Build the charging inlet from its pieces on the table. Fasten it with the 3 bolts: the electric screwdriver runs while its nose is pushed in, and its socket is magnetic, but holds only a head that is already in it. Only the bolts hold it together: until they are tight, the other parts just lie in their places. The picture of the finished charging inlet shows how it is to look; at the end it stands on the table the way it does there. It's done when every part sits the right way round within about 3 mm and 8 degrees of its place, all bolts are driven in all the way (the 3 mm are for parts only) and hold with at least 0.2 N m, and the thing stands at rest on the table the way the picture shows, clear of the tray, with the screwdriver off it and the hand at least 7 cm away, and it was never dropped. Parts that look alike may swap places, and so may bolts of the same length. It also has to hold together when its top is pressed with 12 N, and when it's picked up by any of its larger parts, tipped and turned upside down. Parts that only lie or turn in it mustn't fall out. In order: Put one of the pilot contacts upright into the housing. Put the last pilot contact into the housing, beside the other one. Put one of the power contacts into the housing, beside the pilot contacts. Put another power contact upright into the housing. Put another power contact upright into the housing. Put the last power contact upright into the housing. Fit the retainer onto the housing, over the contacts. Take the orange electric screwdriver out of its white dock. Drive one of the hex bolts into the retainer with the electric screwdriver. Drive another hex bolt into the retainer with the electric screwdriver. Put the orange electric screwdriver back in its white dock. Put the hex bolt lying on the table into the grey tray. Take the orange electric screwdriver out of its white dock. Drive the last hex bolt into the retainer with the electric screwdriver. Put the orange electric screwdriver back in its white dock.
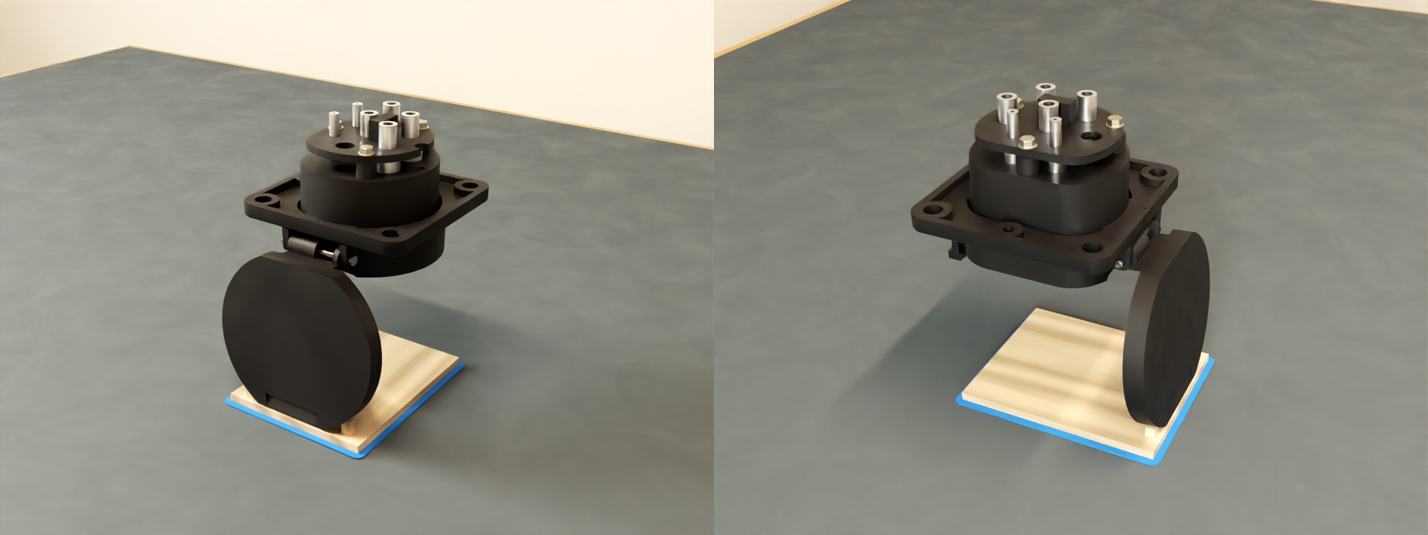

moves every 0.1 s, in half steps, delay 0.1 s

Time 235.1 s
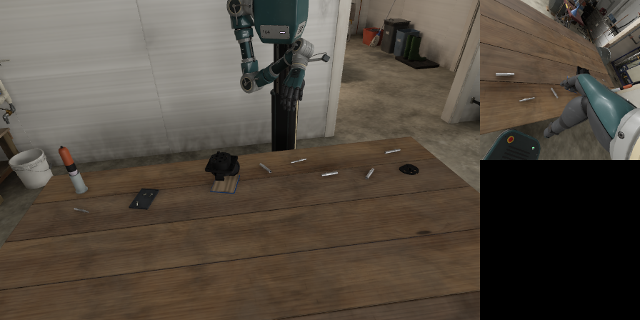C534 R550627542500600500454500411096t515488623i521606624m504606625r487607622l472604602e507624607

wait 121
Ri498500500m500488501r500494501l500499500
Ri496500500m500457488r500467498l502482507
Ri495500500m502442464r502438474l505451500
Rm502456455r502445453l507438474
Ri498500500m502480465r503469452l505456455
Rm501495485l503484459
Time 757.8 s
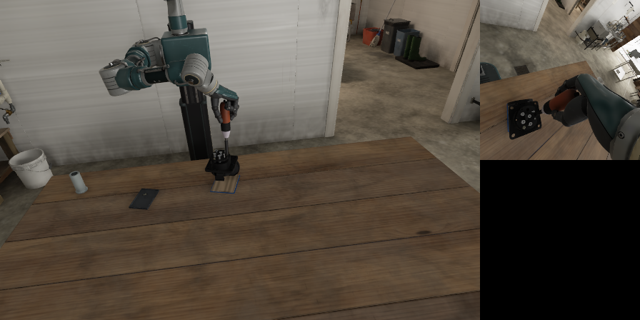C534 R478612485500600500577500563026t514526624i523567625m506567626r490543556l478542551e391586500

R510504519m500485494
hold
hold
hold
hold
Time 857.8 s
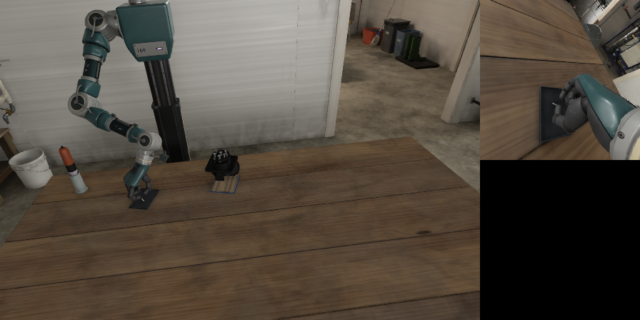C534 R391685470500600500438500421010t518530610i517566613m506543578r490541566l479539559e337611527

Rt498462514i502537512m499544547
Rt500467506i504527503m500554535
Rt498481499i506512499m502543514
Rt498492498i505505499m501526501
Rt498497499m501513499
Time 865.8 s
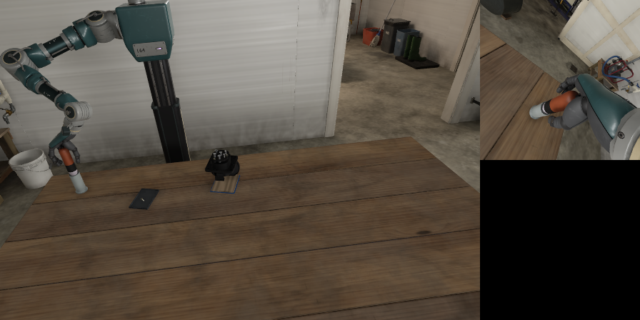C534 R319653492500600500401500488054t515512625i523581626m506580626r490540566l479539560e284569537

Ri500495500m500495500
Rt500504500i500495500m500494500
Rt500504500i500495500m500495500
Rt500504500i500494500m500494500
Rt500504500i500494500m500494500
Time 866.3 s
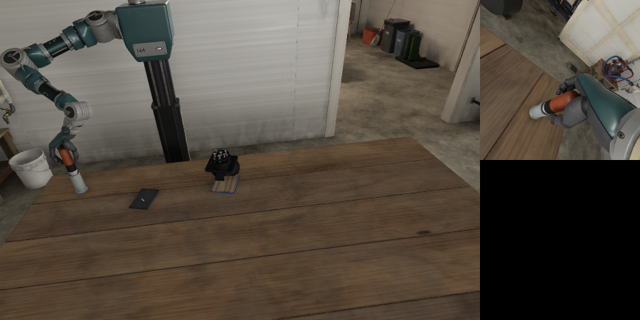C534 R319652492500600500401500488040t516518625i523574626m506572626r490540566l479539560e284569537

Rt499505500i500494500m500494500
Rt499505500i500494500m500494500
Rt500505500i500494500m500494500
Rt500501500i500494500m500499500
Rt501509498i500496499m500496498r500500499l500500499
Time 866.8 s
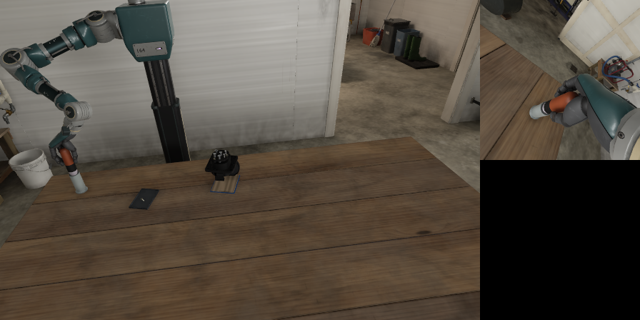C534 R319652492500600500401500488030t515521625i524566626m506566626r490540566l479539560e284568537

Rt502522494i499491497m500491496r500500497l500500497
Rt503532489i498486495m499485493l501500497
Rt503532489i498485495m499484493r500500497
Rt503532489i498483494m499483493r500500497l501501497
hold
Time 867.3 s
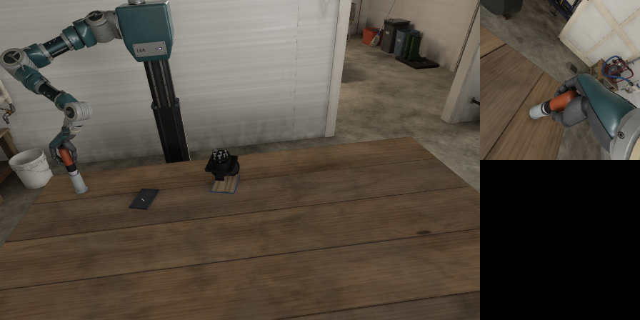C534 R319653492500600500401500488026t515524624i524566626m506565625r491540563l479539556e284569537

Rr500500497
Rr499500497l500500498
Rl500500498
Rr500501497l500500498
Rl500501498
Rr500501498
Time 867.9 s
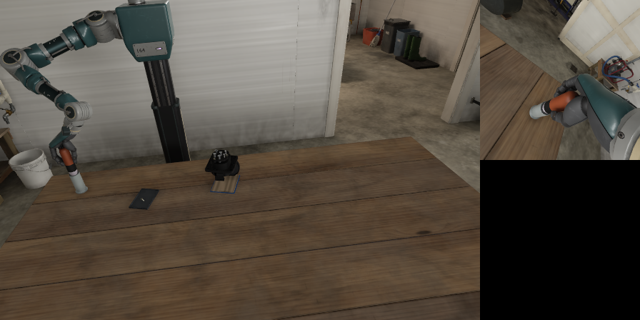C534 R319653492500600500401500488026t515524624i525565625m506565625r490541557l479541552e284569537

Rr499501499
Rl500501499
Rr500501499
Rr500502499
hold
hold
hold
Ri496484494
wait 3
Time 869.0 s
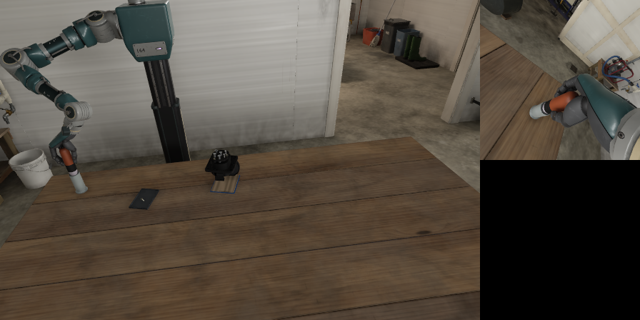C534 R319653492500600500401500488026t515524625i523565625m506565625r490543556l478542551e284569537

Rt504533488
hold
hold
hold
hold
hold
hold
Rt503532488
hold
hold
hold
hold
hold
hold
hold
Rt503532489
hold
hold
Rm500485494
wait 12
Rm499484493
hold
hold
hold
hold
hold
hold
Rt502532488
hold
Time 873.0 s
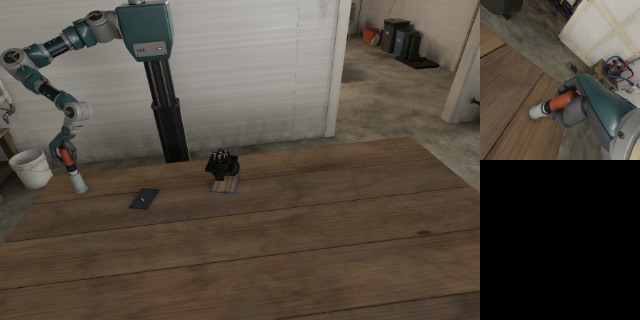C534 R319653492500600500401500488026t515524624i523565625m506565625r490543556l478542551e284569537

hold
Rt503532489
hold
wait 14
R502494502
R502490502
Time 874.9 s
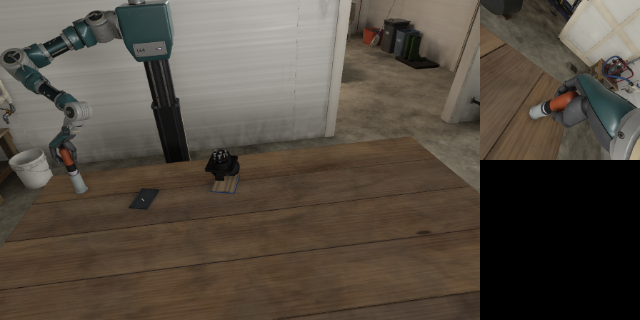C534 R319652492500600500401500488026t515524624i523565625m506565626r490543556l478542551e284569537

R502478500
R504464500
R504448500
R502438502
R500428502
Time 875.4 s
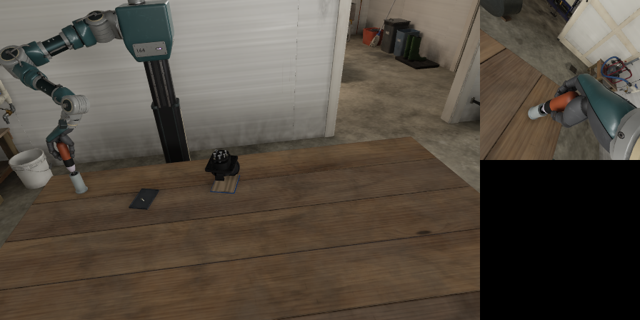C534 R319643492500600500401500488026t515524624i523565625m506565626r490543556l478542551e282565538

R500424502e487466509
R504426496500496500500
R513432491500490500500
R519444488502482502500
R525460486500476500500t502532488
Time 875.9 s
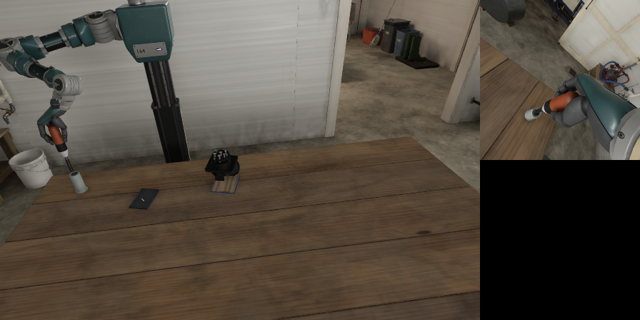C534 R321625490499600500402500481026t515524624i523565625m506565626r490543556l478542551e280559539

R528474485500470500500
R526484482500464500500t502532489
R524492484500462500500
R523496486500462500500
R523496488498462500500
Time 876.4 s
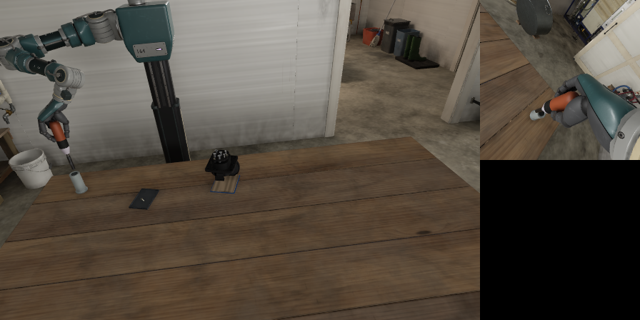C534 R327622485499600501413500451026t515524624i523565625m506565626r490543556l478542551e280558539

R523496486498462500500
R525496486500462500500
R528496485500462500500e497490506
R528496483498460500500
R528496481498460500500
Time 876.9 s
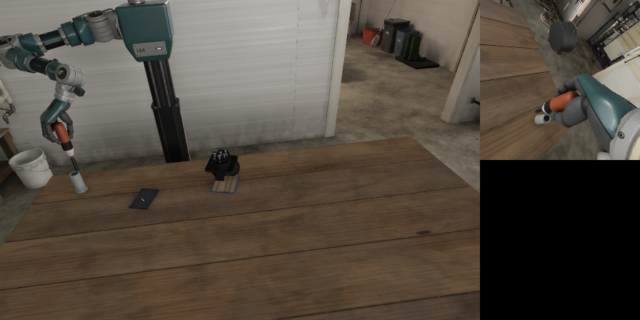C534 R333621480499600500435500424026t515524624i523565625m506565626r490543556l478542551e279556540

R528498483500462500500
R526496482500462500500
R528496483498462498500
R528496483498462498500
R528496483500462500500m500484493
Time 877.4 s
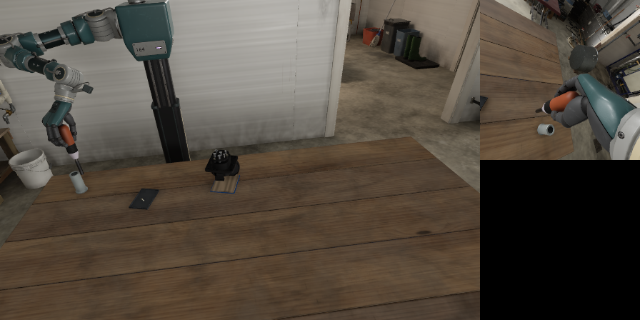C534 R340622475500600500466500406026t515524624i523565625m506565626r490543556l478542551e279556541

R528496483500462500500
R528496483498462500500
R528496485498462500500
R528496485500462500500
R528496483500462498500e501490494
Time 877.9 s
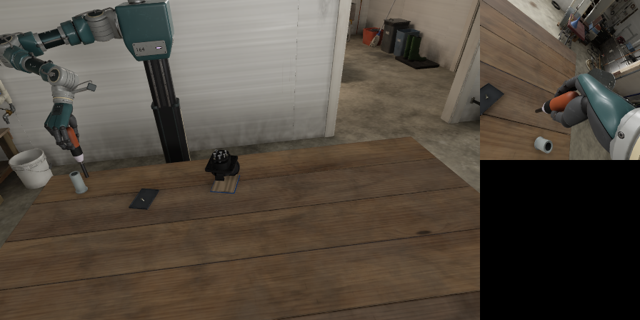C534 R347622470499600500501500400026t515524624i523565625m506565626r490543556l478542551e279556540

R530496483500462498500
R528494485498462500500
R530496485498462500500
R528498485500464500500
R525496486500468500500
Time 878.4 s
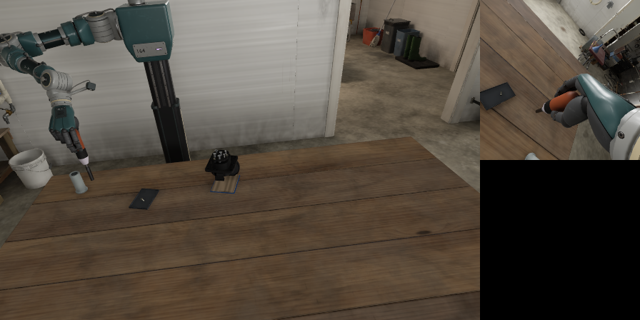C534 R354622465500600500535500406026t514524624i523565625m506565626r490543556l478542551e281554537

R521496488500472500500
R515496493500480500500
R508496499500488500500
hold
hold
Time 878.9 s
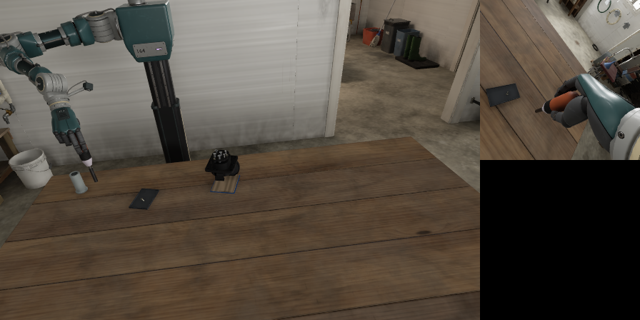C534 R357621463500600500550500413026t514524624i523565625m506565626r490543556l478542551e282554534

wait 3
B500503500
B500514500
B500530499
B500545499
B500554500
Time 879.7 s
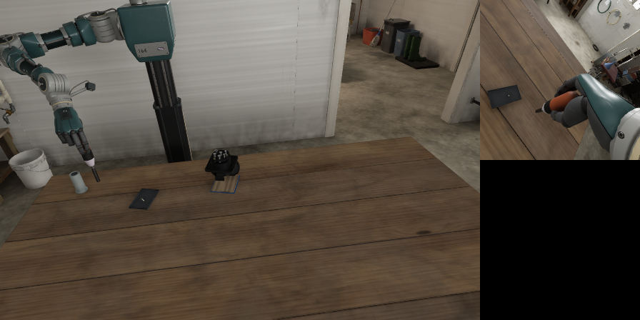C534 R364622464500600500549500413026t514524624i523565625m506565626r490543556l478542551e293554536

B500556500
B500552499
B500542499
R492500501 B500527499
B500511500
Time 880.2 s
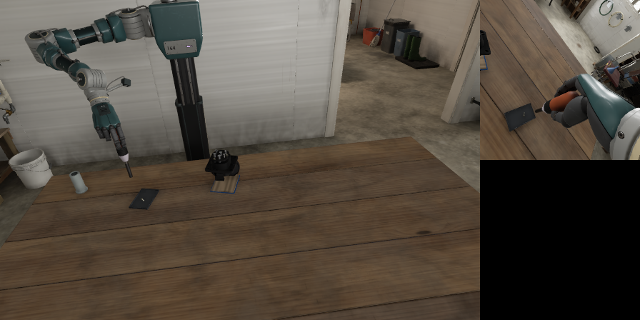C534 R392621467500600500549500413026t514524624i523565625m506565626r490543556l478542551e317554539

hold
hold
hold
R508494505498500500500
hold
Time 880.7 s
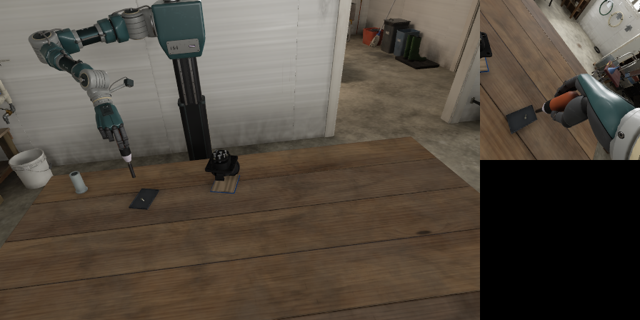C534 R391622467500600500549500413026t514524624i523565625m506565626r490543556l478542551e317554539

R506496503
hold
hold
hold
hold
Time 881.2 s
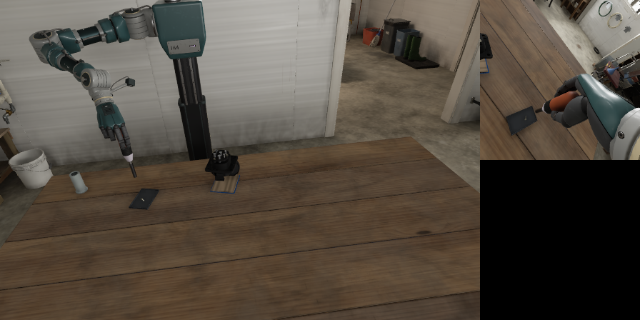C534 R392621467500600499549499413026t514524624i523565625m506565626r490543556l478542551e317554539

R504502502
R504516502
R502538502
R500564502
R500580502
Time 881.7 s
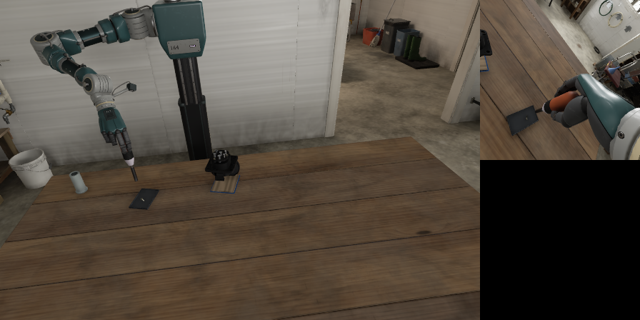C534 R392630467500600499549499413026t514524624i523565625m506565626r490543556l478542551e318557538

R500578500500500500500
R502562500
R502540502
R502520504500500500500
R502506502
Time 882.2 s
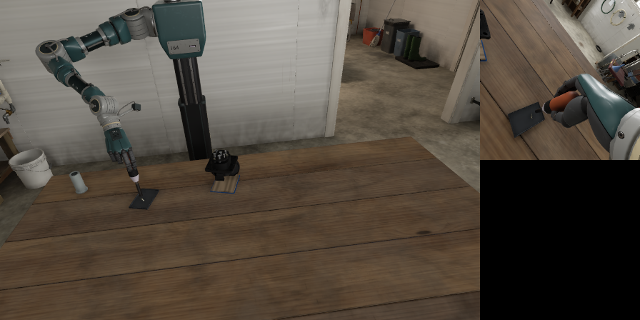C534 R392645467500600500549500413026t514524624i523565625m506565626r490543556l478542551e321564536

hold
R502496502
hold
hold
hold
hold
hold
hold
hold
Rt503532489
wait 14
R502498504
R501502508500500502500
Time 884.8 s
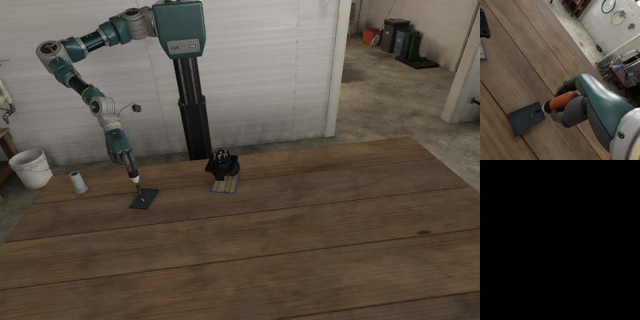C534 R392645467500600500549500413026t515524624i523565625m506565625r490543556l478542551e321564536

R499506512
R497510514502500502500
R494510516
R495510514
R497506510
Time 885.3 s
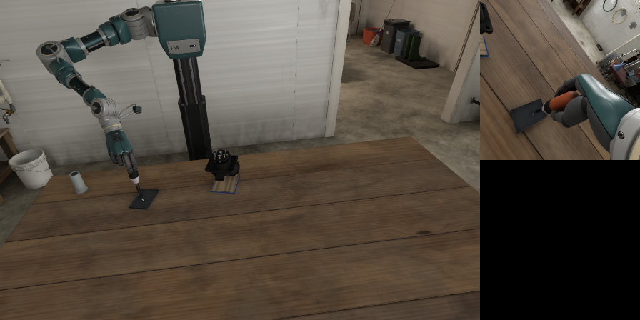C534 R390648469499600501549501413026t515524624i523565625m506565626r490543556l478542551e320565538

R501502506
R502500504
hold
hold
hold
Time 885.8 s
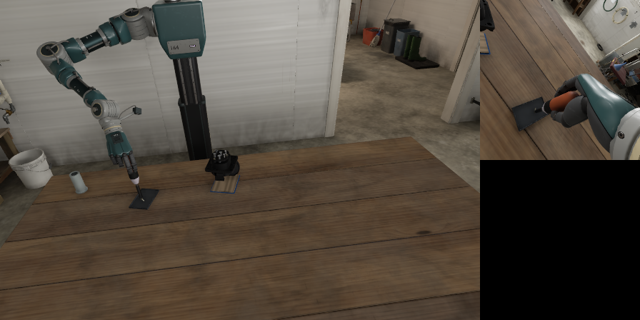C534 R390649470499600501549501413026t515524624i523565625m506565626r490543556l478542551e320565538

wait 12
R502498504
R504500504
R504500504
R502500502t504532489
R502502502
R502502502e503494494
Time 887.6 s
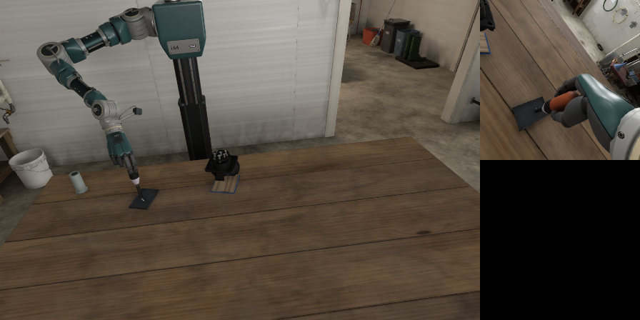C534 R390650470499600501549501413026t515524624i523565625m506565625r490543556l478542551e320566538

R502502502
Rt502532488
R502502504
hold
R504502502
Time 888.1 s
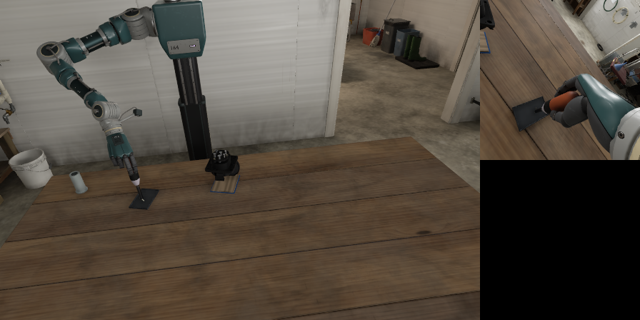C534 R390651470499600501549501413026t516524624i523565625m506564625r490543556l478542551e320565537

Rt501532489
R502496502i498483494
hold
hold
hold
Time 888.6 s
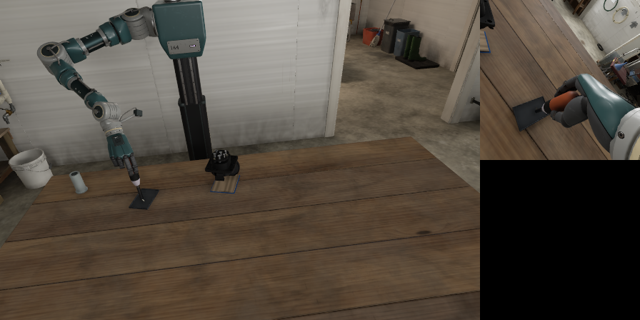C534 R390651470499600501549501413026t515524624i524565625m506565625r490543556l478542551e321565537

hold
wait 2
R502498502
R504498500500498500500
R504500496500494500500
R507500491500490500500
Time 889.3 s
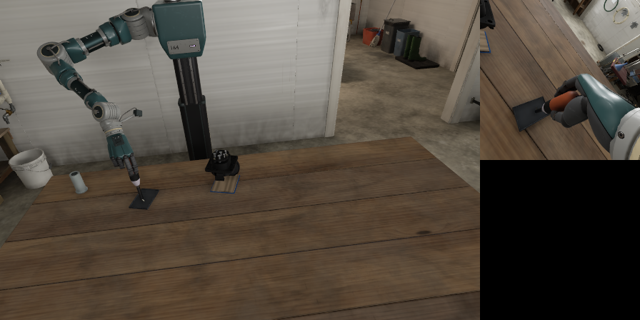C534 R390652470499600501551501414026t515524624i524565625m506565625r490543556l478542551e321565537

R507502487502488500500
R510502483500486500500
R510502483500486500500
R508502483500486500500
R510502483500486500500
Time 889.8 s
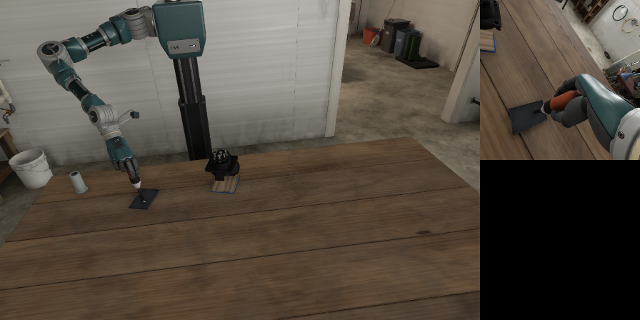C534 R392652465499600502561502421026t515524624i524565625m506565626r490543556l478542551e324563532

R508500483498486500500
R508500485498488500500
R506500482
R506500482498502500500
R505500486498510500500
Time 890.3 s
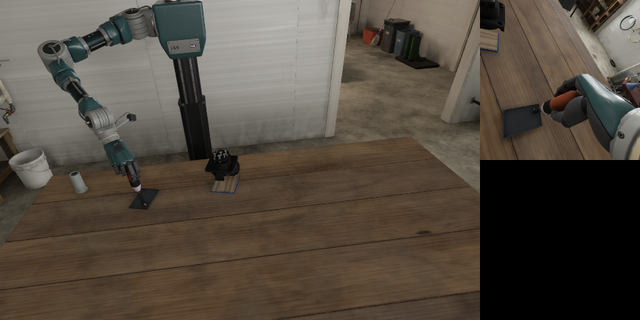C534 R393652460499600502567502426026t515524624i524565625m506565626r490543556l478542551e328563528

R503502490498518500500
R500502496500526500500
R500500500500532500500
R500498502498534500500
R500496502498530502500e500512504
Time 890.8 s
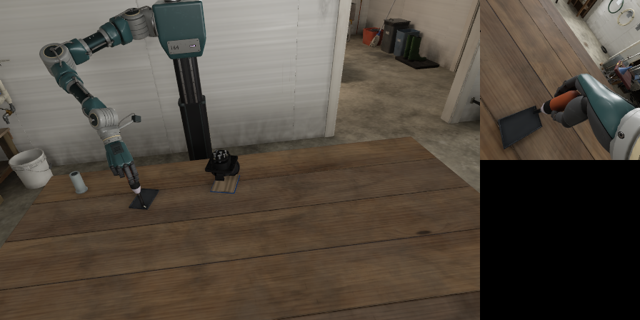C534 R394652458499600502548502412026t514524624i524565625m506565626r490543556l478542551e328566529

R500492500498520502500t504531489
R500486496498512500500i497483494
R497478494
R497474494
R496478496
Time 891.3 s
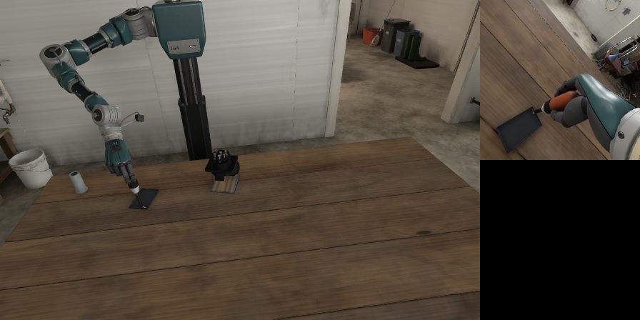C534 R392649456499600502538502408026t515524624i524565625m506565626r490543556l478542551e327565529

R498484496
Rt502532489
hold
hold
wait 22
R502498500502506502500
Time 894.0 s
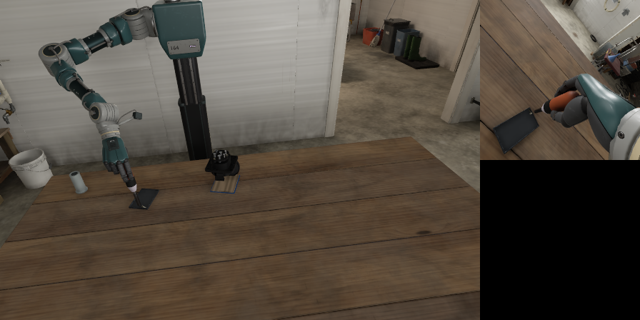C534 R392647455499600502538502408026t515524624i524565625m506565626r490543556l478542551e327565529

R502498496506512503500
R505500490510520503500
R504498484514528503500
R502498482516532504500
R496500480518534504500
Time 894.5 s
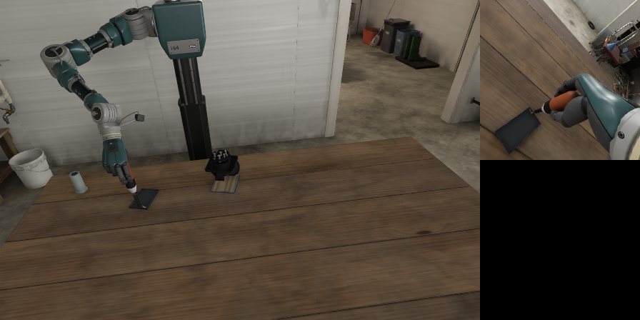C534 R392648453498599511522511403026t515524624i524565625m506565626r490543556l478542551e332566524

R492502479518536504500e535498469
R490502479518536502500
R488502481518534500500
R484504482518534500500t501532489
R481504484518536498500
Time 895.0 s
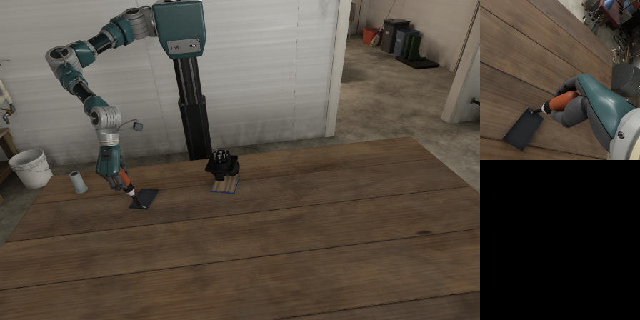C534 R389649448503596527491528404026t515524624i524565625m506565626r490543556l478542551e340566518

R481504488518536498500
R477504490517534496500t503532489
R475504491517534494500
R471508493517534494500m500483492
R470508495515534493500
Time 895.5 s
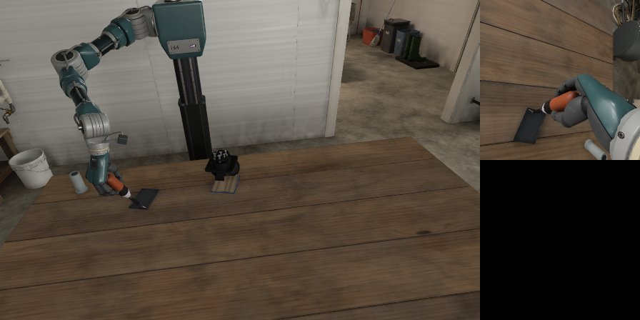C534 R384651444518590540463544418026t514524624i524565625m506565626r490543556l478542551e346569515

R468510499515536491500
R468510503515536489500m498484492
R465512505513534489500
R465512509513534489500
R464512515513534487500e502510502
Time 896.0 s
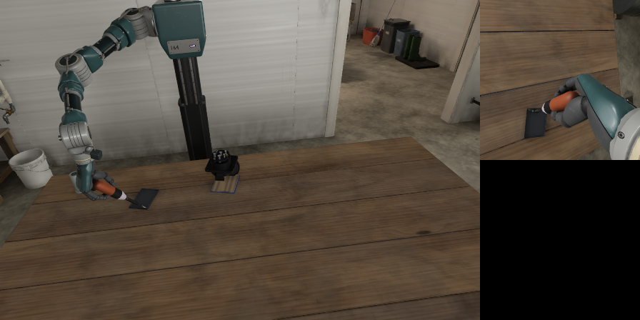C534 R375655444539582542445558440026t514524624i524565625m507565625r490543556l478542551e347572515

R466514517511534487500
R466514519509536487500t504532489
R467514525510536485500
R467514529510534483500
R469516529508534483500
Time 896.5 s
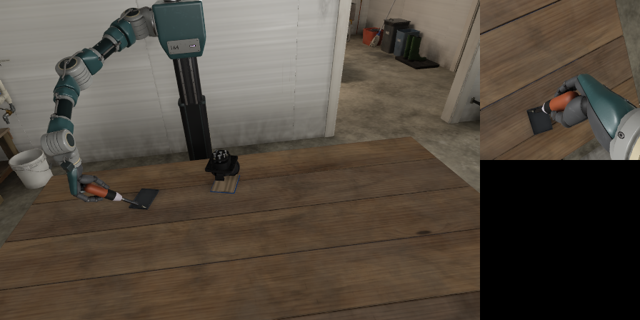C534 R367659448562571533438571466026t515524624i524565625m507565625r490543556l478542551e343576519

R471516531506534482500m499484493
R472516535506534482500
R476514540506536482500t502532489
R480516542504536482500
R484518545502534482500e459506544
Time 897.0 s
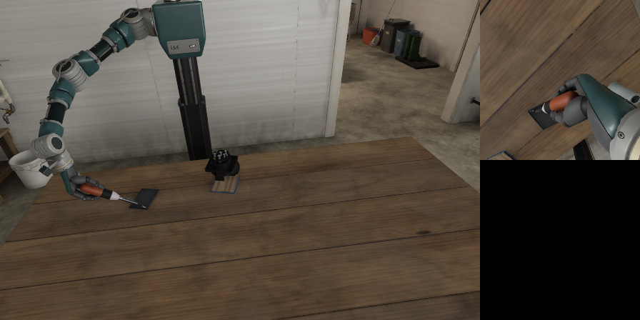C534 R360664456581558514443582490026t515524624i524565625m506565625r490543556l478542551e332579530

R488520545502534482500
R491518547500534482500
R493518550498534482500
R495520552498536482500
R499520550496534481500
